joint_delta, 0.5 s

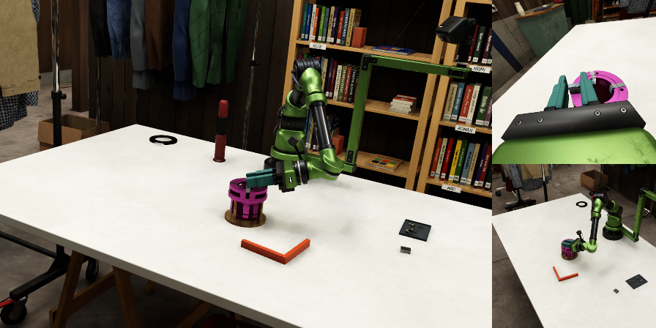R joints -24 45 15 97 -116 112 -73, 457 69 135, 40 -87 -27, -91 -42 0, 25. Camera 1676 620 633, -86 -40 -32, -45 89 9

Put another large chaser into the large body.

R459535460488468539503476
